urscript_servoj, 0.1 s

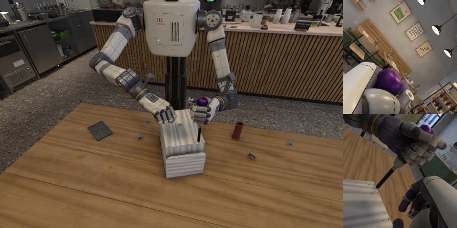R joints 59 14 -62 76 77 -46 -25, 615 107 267, 12 32 -94, 33 88 34, 4, tips 18 33 106, 19 61 108, 7 44 74, -10 40 66, -21 39 60. L joints 17 21 -2 95 96 -36 23, 634 171 374, 24 -97 9, -96 -25 -10, 0, tips 36 -63 104, 19 -34 73, 6 -34 72, -9 -31 65, -22 -30 62. Torso joints 795. Base. Camera 1101 232 712, -77 -17 -62, -22 98 0
servoj([1.0365, 0.2492, -1.0848, 1.3308, 1.3466, -0.8016, -0.4288]) # right
rq_move(244) # right
set_thumb([0.018, 0.033, 0.106]) # right
set_index([0.019, 0.061, 0.108]) # right
set_middle([0.007, 0.044, 0.074]) # right
set_ring([-0.010, 0.040, 0.066]) # right
set_little([-0.021, 0.039, 0.060]) # right
servoj([0.2946, 0.3688, -0.0411, 1.6531, 1.6832, -0.6255, 0.4063]) # left
rq_move(255) # left
set_thumb([0.036, -0.063, 0.104]) # left
set_index([0.019, -0.034, 0.073]) # left
set_middle([0.006, -0.034, 0.072]) # left
set_ring([-0.009, -0.031, 0.065]) # left
set_little([-0.022, -0.030, 0.062]) # left
set_torso([0.795])
set_base([0.000, 0.000, 0.0000])

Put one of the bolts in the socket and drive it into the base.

servoj([1.0360, 0.2508, -1.0848, 1.3340, 1.3456, -0.8015, -0.4270]) # right
rq_move(245) # right
set_ring([-0.010, 0.040, 0.065]) # right
set_little([-0.021, 0.039, 0.059]) # right
servoj([0.2873, 0.3691, -0.0453, 1.6643, 1.6750, -0.6206, 0.4094]) # left
set_thumb([0.034, -0.074, 0.096]) # left
set_index([0.021, -0.044, 0.054]) # left
set_middle([0.008, -0.042, 0.055]) # left
set_ring([-0.010, -0.041, 0.054]) # left
set_little([-0.022, -0.039, 0.051]) # left
set_base([0.000, 0.000, -0.0001])
